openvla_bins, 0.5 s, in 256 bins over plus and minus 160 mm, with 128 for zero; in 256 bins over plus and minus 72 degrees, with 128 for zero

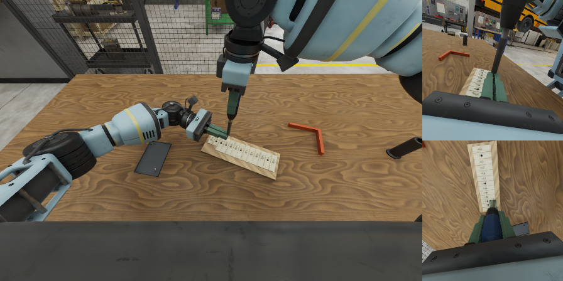R 58 -94 370, 0 57 82, -29 79 -55, 28. L 47 -19 486, 91 39 -16, -41 75 -53, 3. Base. Head 0 55. Camera 1264, 0 -57 -82

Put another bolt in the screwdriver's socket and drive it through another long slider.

128 129 128 128 128 128 0 128 128 128 128 128 128 30 128 128 128 128 128
